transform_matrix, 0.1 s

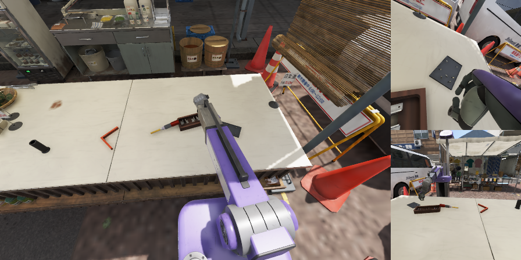R 670 -13 833, 15 6 -99, -48 -87 -13, 0, tips 17 37 102, 19 58 103, 7 35 85, -8 31 78, -18 32 69. Base. Head -5 54. Camera 29 165 1653, 58 -5 -81, -9 -100 0
matrix: 0.864 -0.479 0.152 0.670 -0.492 -0.868 0.061 -0.013 0.102 -0.128 -0.987 0.833; gripper: 0.000; thumb: 0.017 0.037 0.102; index: 0.019 0.058 0.103; middle: 0.007 0.035 0.085; ring: -0.008 0.031 0.078; little: -0.018 0.032 0.069
base: 0.000 0.000 0.000
head: -0.088 0.942

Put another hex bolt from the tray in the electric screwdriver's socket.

matrix: 0.653 -0.742 0.150 0.666 -0.756 -0.649 0.081 -0.057 0.037 -0.167 -0.985 0.817; gripper: 0.001; thumb: 0.017 0.036 0.103; index: 0.019 0.060 0.104; middle: 0.007 0.035 0.086; ring: -0.008 0.032 0.078; little: -0.018 0.033 0.070
